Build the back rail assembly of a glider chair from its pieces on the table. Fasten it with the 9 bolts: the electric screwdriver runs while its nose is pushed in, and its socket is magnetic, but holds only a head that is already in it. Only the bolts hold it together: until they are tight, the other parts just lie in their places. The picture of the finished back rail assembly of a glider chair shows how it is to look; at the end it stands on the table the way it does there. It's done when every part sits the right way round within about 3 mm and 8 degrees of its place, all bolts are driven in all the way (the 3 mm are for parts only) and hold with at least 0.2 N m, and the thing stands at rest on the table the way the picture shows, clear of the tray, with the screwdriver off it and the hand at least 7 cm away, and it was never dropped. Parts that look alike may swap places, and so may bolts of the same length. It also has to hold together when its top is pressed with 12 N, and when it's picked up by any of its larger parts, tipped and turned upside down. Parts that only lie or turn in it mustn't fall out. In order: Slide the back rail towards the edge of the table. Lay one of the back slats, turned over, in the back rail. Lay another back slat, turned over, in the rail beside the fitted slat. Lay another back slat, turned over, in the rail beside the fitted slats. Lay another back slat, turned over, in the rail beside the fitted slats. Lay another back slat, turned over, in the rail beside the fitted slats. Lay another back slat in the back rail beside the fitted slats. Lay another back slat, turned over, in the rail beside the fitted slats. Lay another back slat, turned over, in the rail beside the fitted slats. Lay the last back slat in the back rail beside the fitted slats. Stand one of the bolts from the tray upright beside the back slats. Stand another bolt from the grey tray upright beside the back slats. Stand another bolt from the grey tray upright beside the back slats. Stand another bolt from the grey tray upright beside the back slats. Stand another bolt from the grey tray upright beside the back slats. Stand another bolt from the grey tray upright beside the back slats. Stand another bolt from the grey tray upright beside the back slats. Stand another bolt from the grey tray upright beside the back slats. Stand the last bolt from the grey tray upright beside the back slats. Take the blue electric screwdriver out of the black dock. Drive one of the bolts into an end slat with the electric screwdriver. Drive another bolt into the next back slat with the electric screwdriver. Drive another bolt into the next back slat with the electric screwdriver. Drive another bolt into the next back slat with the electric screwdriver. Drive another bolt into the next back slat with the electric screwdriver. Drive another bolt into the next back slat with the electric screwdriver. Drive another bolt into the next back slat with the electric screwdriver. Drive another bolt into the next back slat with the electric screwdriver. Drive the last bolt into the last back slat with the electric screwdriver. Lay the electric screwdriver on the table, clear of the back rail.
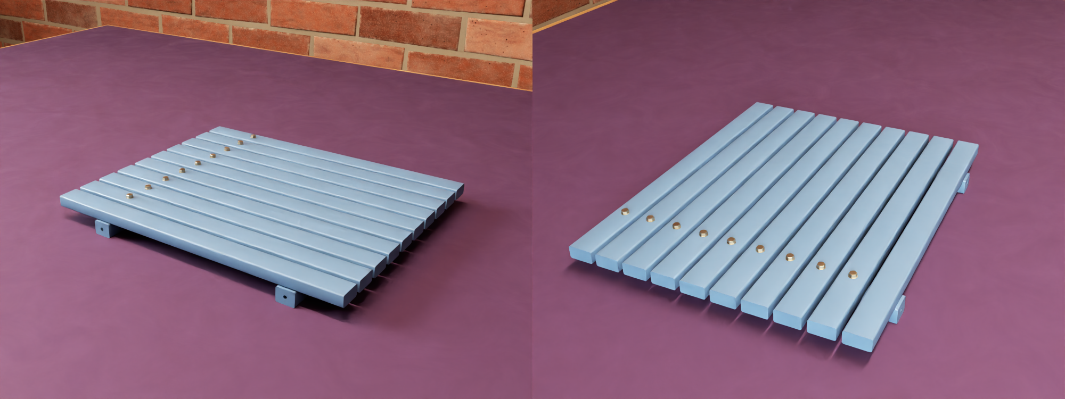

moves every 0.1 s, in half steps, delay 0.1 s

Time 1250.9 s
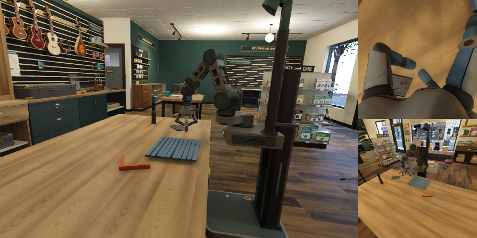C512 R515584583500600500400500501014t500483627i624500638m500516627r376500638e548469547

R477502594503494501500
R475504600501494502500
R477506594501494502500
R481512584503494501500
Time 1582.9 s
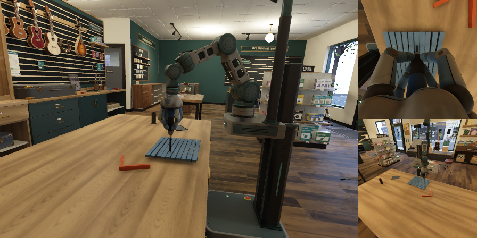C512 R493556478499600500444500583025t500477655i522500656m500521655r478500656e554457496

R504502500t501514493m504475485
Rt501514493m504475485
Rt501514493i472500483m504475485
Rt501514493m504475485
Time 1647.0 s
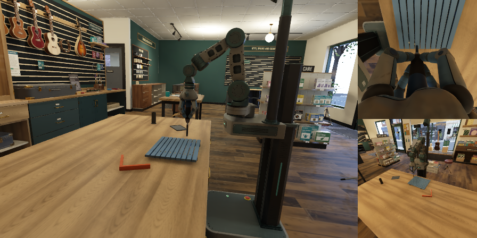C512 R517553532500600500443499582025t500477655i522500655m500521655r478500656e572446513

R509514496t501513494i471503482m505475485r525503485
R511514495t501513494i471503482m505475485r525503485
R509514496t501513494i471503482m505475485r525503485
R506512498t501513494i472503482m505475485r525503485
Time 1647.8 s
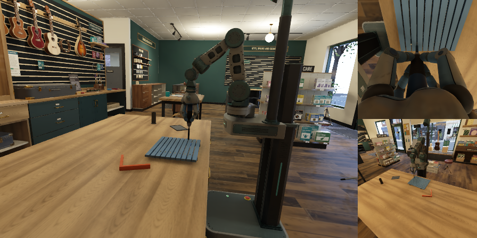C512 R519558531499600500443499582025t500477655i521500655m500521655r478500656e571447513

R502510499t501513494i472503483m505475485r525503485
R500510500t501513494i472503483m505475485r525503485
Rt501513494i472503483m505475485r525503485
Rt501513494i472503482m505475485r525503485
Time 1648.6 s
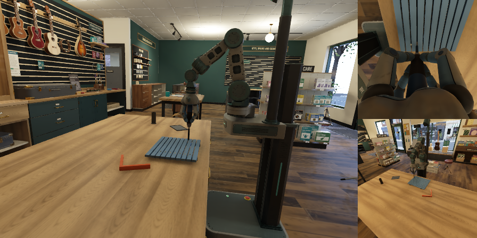C512 R519559531500600501443499582025t500477655i521500655m500521655r478500656e570447513

Rt501513494i472503483m505475485r525503485
Rt501513494i472503483m505475485r525503485
R500498500t501513494i472503483m505475485r525503485
R500492500t501513494i472503483m505475485r525503485
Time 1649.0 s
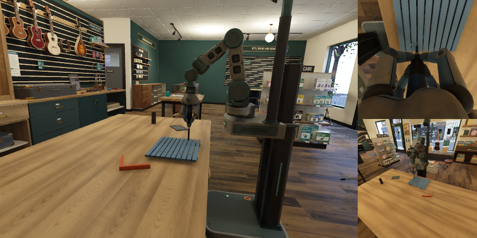C512 R519558531500600501443499582025t500477655i521500655m500521655r478500656e571447513

R499482498t501513494i472503483m505475485r525503486
R497472499t501513494i471503482m505475485r525503485
R488466488t501513494i471503482m505475485r525503485
R474472474t501513494i472503482m505475485r525503485
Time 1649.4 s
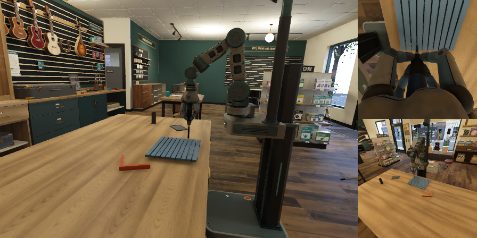C512 R518554530499600500443499582025t500477655i521500655m500521655r477500656e573446512

R454482452t501513494i472503482m505475485r525503485e482508488
R440490436t501513494i472503482m505475485r525503485
R436492425t501513494i471503482m505475485r525503485
R433492424t501513494i471503482m505475485r525503485
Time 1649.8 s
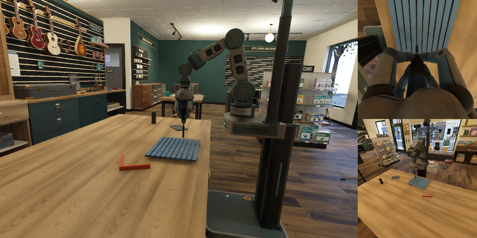C512 R506551517500600501443499582025t500477655i521500655m500521655r478500656e567448509

R433492424t501513494i472503483m505475485r525503486
R435492423499500503500t501513494i472503483m505475485r525503486
R435494428t501513494i472503482m505475485r525503485
R434494430t501513494i471503482m505475485r525503485
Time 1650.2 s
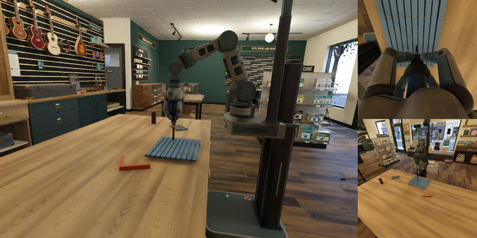C512 R492550501500600501444499583025t500477655i521500655m500521655r478500656e556452505

R433494429t501513494i471503482m505475485r525503485
R433494429t501513494i472503483m505475485r525503486
R440496436t501513494i472503483m505475485r525503486
R454500448t501513494i472503482m505475485r525503485
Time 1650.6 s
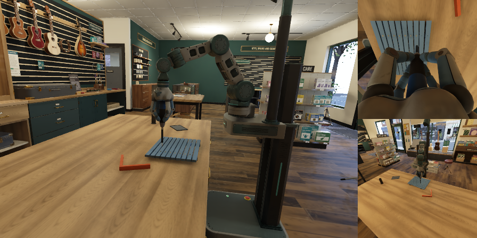C512 R478549486500600501444499583025t500477655i521500655m500521655r478500656e544459500

R471504469t501513494i471503482m505475485r525503485
R488504488t501513494i471503482m505475485r525503485
R497502499t501513494i472503483m505475485r525503486
Rt501513494i472503483m505475485r525503486
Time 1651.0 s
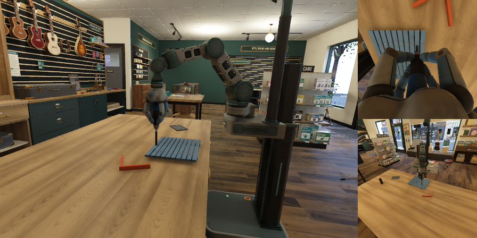C512 R474550482499600501444499583025t500477655i521500655m500521655r478500656e541461498

Rt501513494i471503482m505475484r525503485
Rt501513494i471503482m505475485r525503485
Rt501513494i472503483m504475485r525503486
Rt501513494i472503483m504475485r525503486
Rt501513494i471503482m504475485r525503485
Rt501513494i471503482m504475485r525503485
Rt501513494i472503483m504475485r525503486
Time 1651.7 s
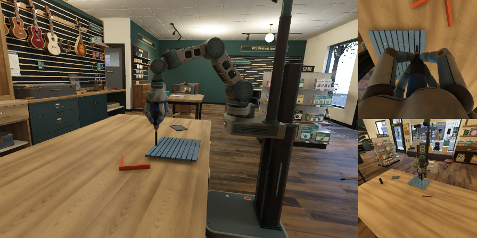C512 R474550482499600500443499583025t500477655i521500655m500521655r478500656e541461499

Rt501513494i472503483m504475485r525503486
Rt501513494i472503482m504475485r525503485
Rt501513494i471503482m504475485r525503485
Rt501513494i471503482m504475485r525503485
Rt501513494i472503483m504475485r525503486
Rt501513494i472503483m504475485r525503486
Rt501513494i472503482m504475485r525503485
Rt501513494i471503482m504475485r525503485
Rt501513494i471503482m504475485r525503485
Rt501513494i472503483m504475485r525503486
Rt501513494i472503483m504475485r525503486
Rt501513494i472503483m504475485r525503486
R500498500t501513494i471503482m504475485r525503485
R500502500t501513494i471503482m504475485r525503485
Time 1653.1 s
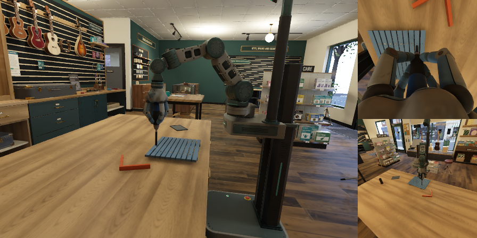C512 R474550482499600500444499583025t500477655i521500655m500521655r478500656e541461499

R499506498t501513494i472503483m504475485r525503486
R499510498t501513494i472503483m504475485r525503486
R499510498t501513494i472503483m504475485r525503486
R500508500t501513494i471503482m504475484r525503485
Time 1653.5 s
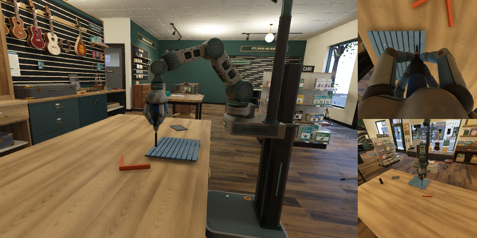C512 R474553481499600500444499583025t500477655i521500655m500521655r478500656e540462498

Rt501513494i471503482m504475484r525503485
Rt501513494i472503483m504475485r525503486
Rt501513494i472503483m504475485r525503486
Rt501513494i472503483m504475485r525503486
Rt501513494i471503482m504475485r525503485
Rt501513494i471503482m504475485r525503485
Rt501513494i472503483m504475485r525503486
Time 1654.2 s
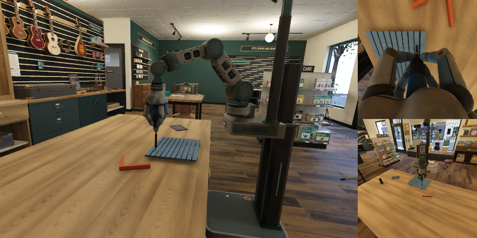C512 R474553481499600500443499582025t500477655i521500655m500521655r478500656e540462498

Rt501513494i472503483m504475485r525503486
Rt501513494i472503483m504475485r525503486
Rt501513494i471503482m504475485r525503485
R502498499t501513494i471503482m504475485r525503485
Rt501513494i472503483m504475485r525503486
R502500499t501513494i472503483m504475485r525503486
R501504502t501513494i472503483m504475485r525503486
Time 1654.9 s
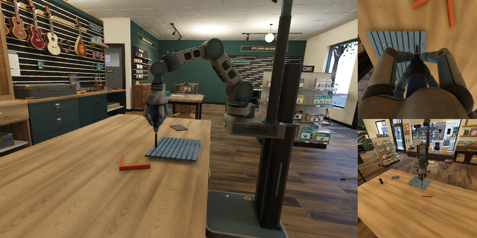C512 R474553481499600500443499583025t500477655i521500655m500521655r478500656e540462498

R501504502t501513494i471503482m504475485r525503485
Rt501513494i471503482m504475485r525503485
Rt501513494i472503483m504475485r525503486
Rt501513494i472503483m504475485r525503486
Rt501513494i472503483m504475485r525503486
Rt501513494i471503482m504475485r525503485
Rt501513494i471503482m504475485r525503485
Rt501513494i472503483m504475485r525503486
Rt501513494i472503483m504475485r525503486
R500498500t501513494i472503483m504475485r525503486
R500500500t501513494i471503482m504475485r525503485
R500502500t501513494i471503482m504475485r525503485
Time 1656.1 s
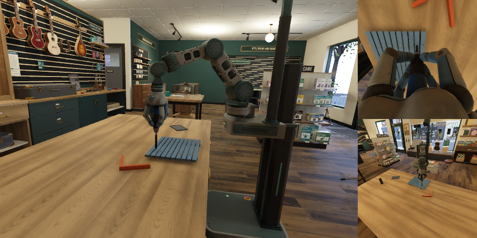C512 R474554481499600500443499582025t500477655i521500655m500521655r478500656e540462498

R500504500t501513494i472503483m504475485r525503486
R500504500t501513494i472503483m504475485r525503486
R500502500t501513494i472503483m504475485r525503486
R501502502t501513494i471503482m504475485r525503485
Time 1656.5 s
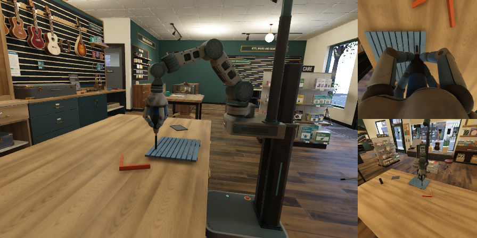C512 R474556481499600500444499583025t500477655i521500655m500521655r478500656e539463498

R501502502t501513494i471503482m504475485r526503485
Rt501513494i472503483m504475485r525503486
R503500501t501513494i472503483m504475485r525503486
R503502501t501513494i472503483m504475485r525503486
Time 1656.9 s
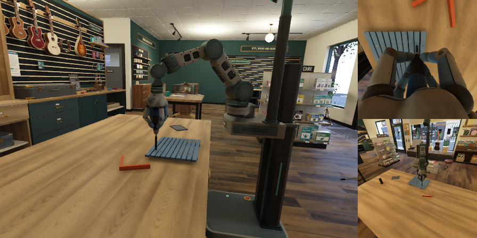C512 R474556481499600500443499583025t500477655i521500655m500521655r478500656e539463498

Rt501513494i472503483m504475485r525503486e503506497
Rt501513494i472503483m504475485r525503486
R498502501t501513494i472503483m504475485r525503486
R496502502t501513494i472503483m504475485r525503486
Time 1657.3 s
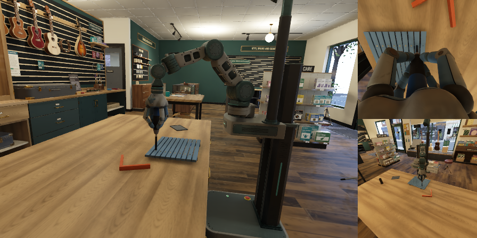C512 R474556481499600500444499583025t500477655i521500655m500521655r478500656e539464498

R496502502t501513494i472503483m504475485r525503486
Rt501513494i472503483m504475485r525503486
R500502500t501513494i472503483m504475485r525503486
Rt501513494i472503483m504475485r525503486
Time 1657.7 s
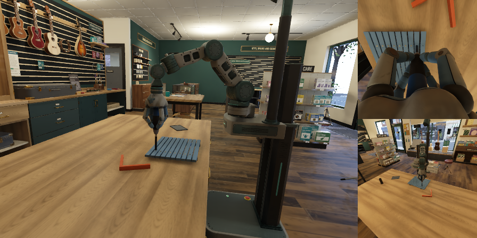C512 R474556481499600500443500582025t500477655i521500655m500521655r478500656e539464498

R500504500t501513494i472503483m504475485r525503486
R500508500t501513494i472503483m504475485r525503486
R500508500t501513494i472503483m504475485r525503486
R500508500t501513494i472503483m504475485r525503486
Rt501513494i472503483m504475485r525503486
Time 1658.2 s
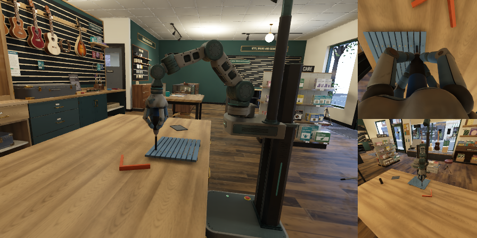C512 R474557481499600500443499582024t500477655i521500655m500521655r478500656e539464498

Rt501513494i472503483m504475485r525503486
Rt501513494i472503483m504475485r525503486
Rt501513494i472503483m504475485r525503486
Rt501513494i472503483m504475485r526503486
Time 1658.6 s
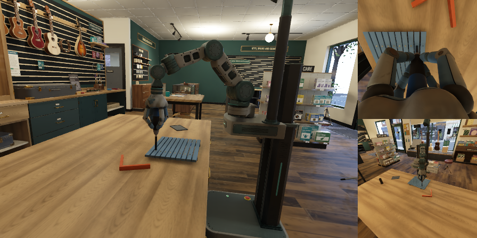C512 R474557481499600500443499582024t500477655i521500655m500521655r478500656e539464497

R500508500t501513494i472503483m504475485r526503486
Rt501513494i472503483m504475485r525503486
Rt501513494i472503483m504475485r526503486
Rt501513494i472503483m504475485r526503485
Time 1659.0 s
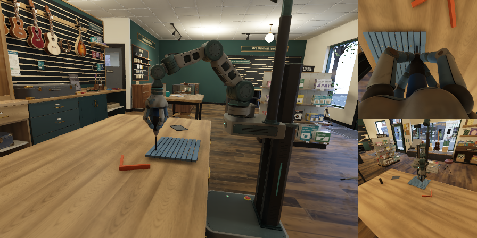C512 R474557481499600500443499582024t500477655i521500655m500521655r478500656e539464497

R500508500t501513494i472503483m504475485r526503485
Rt501513494i472503483m504475485r526503485
Rt501513494i472503483m504475485r526503486
Rt501513494i472503483m504475485r526503486
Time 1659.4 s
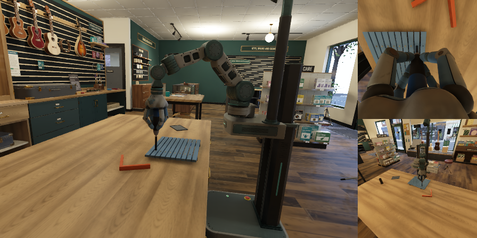C512 R474558481499600500443499582024t500477655i521500655m500521655r478500656e539464497

Rt501513494i472503483m504475485r526503485
Rt501513494i472503483m504475485r526503485
Rt501513494i472503483m504475485r526503485
Rt501513494i472503483m504475485r526503485
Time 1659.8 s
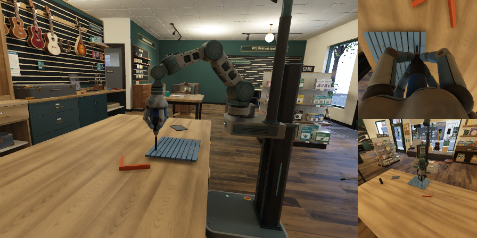C512 R474558481499600500443499582024t500477655i521500655m500521655r478500656e539464497

R498508501t501513494i472503483m504475485r526503485
Rt501513494i472503483m504475485r526503485
Rt501513494i472503483m504475485r526503486
Rt501513494i472503482m504475485r526503485
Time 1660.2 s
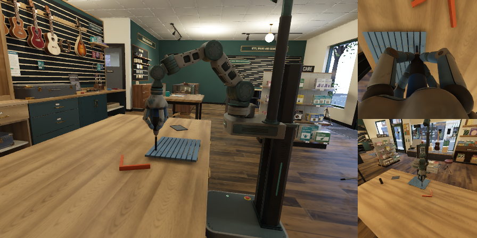C512 R474558481499600500443499582024t500477655i521500655m500520655r478500656e538464497

Rt501513494i472503482m504475485r526503485
R500508500t501513494i472503483m504475485r526503485
Rt501513494i472503483m504475485r526503485
R500508500t501513494i472503483m504475485r526503485
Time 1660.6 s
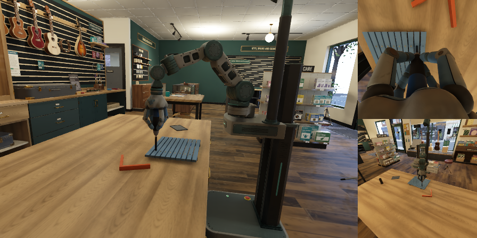C512 R474558481499600500443499582024t500477655i521500655m500520655r478500656e538464497

Rt501513494i472503483m504475485r526503485
Rt501513494i472503483m504475485r526503485
Rt501513494i472503483m504475485r526503485
Rt501513494i472503483m504475485r526503485
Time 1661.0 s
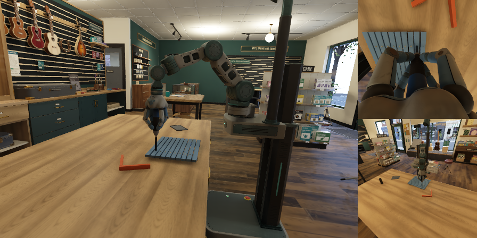C512 R474558481499600500443499582024t500477655i521500655m500520655r478500656e538464497

Rt501513494i472503483m504475485r526503485
R501508502t501513494i472503483m504475485r526503485
Rt501513494i472503483m504475485r526503485
Rt501513494i473503483m504475485r526503485
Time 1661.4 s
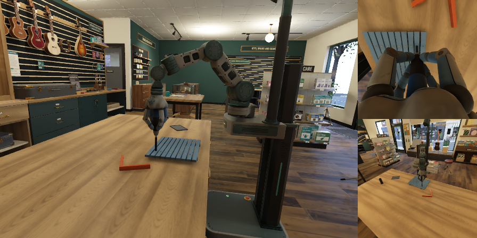C512 R474558481499600500443499582024t500477655i521500655m500520655r478500656e539464497

Rt501513494i473503483m504475485r526503485
R500508500t501513494i472503483m504475485r526503485
Rt501513494i472503483m504475485r526503485
Rt501513494i472503483m504475485r526503485
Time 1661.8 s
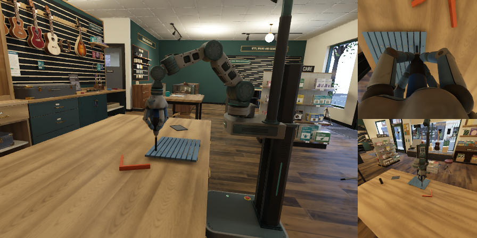C512 R474558481499600500443499582024t500477655i521500655m500520655r478500656e539464497

Rt501513494i472503483m504475485r526503485
Rt501513494i472503483m504475485r526503485
Rt501513494i472503483m504475485r526503485
Rt501513494i472502483m504475485r526503485
